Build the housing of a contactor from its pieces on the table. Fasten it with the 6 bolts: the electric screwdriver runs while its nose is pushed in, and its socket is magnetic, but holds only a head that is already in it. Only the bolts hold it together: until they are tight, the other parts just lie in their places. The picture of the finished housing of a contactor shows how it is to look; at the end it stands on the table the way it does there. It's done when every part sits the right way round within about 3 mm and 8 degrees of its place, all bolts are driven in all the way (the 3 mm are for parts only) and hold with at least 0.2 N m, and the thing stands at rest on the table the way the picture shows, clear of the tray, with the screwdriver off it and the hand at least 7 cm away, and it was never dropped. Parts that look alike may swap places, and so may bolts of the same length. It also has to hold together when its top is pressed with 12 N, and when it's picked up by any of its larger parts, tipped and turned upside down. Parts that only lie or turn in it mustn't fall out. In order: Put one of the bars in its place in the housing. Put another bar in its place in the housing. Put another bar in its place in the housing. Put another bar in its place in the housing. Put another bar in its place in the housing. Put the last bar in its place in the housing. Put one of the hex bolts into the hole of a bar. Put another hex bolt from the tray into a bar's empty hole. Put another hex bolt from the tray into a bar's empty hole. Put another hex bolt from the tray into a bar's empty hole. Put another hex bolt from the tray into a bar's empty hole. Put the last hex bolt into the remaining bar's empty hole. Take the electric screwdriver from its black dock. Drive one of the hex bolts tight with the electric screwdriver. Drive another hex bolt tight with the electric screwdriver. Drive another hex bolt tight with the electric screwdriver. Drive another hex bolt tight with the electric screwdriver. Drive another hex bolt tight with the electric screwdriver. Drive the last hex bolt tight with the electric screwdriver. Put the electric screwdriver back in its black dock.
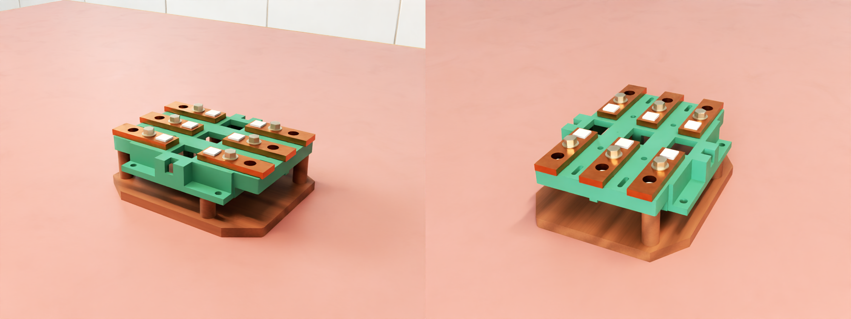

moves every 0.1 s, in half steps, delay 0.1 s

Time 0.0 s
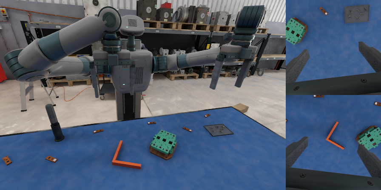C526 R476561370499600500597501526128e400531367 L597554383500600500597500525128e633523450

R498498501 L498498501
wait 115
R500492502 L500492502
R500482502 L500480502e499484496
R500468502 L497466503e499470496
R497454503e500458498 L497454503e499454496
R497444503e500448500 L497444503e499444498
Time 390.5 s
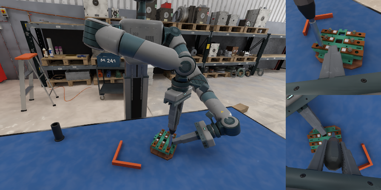C526 R540593362501600500430501428031e460504386 L545624370413548509511502599000e597573447

hold
L500510502
R503520505
R502516500
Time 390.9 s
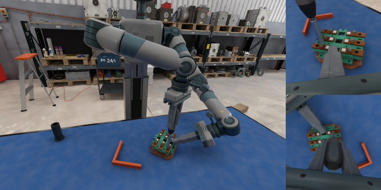C526 R539593363499600502431501428031e461504387 L545624370413548509511502599000e596572447

hold
hold
R499516504
hold
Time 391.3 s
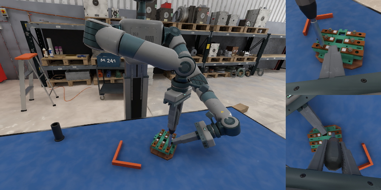C526 R540593363502600501431502428031e460505386 L545624370413548509511502599000e596572446

hold
R496516507
hold
hold
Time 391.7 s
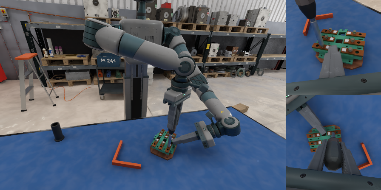C526 R539593363500600501431501428031e460505386 L545624370413548509511502599000e596572446

hold
R495514505
hold
hold
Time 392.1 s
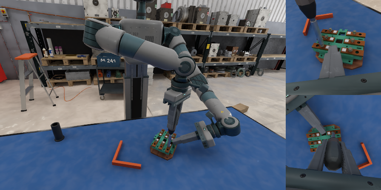C526 R539593363500600501431501428031e461505386 L545624370413548509511502599000e596572446

hold
hold
R497516505
hold
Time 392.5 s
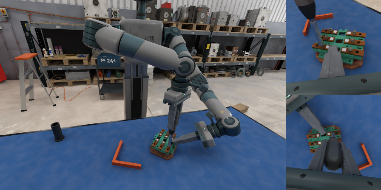C526 R539593362500600500430500428031e460505386 L545624370413548509511502599000e596572446

R500514502
hold
hold
hold
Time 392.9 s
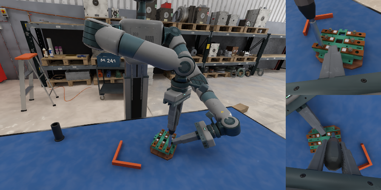C526 R539593362500600500430500428031e460505386 L545624370413548509511502599000e596572446

hold
hold
hold
hold
